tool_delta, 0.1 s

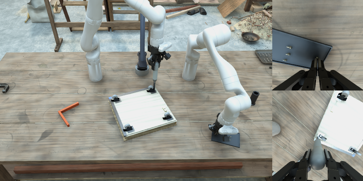R 115 818 1081, 2 100 -3, -72 0 -69, 34. L 440 1022 754, 0 97 24, -100 0 0, 1. Camera 1812, 0 69 73, 100 0 0

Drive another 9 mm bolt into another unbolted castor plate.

R499501507501500500490 L499500497500500500499
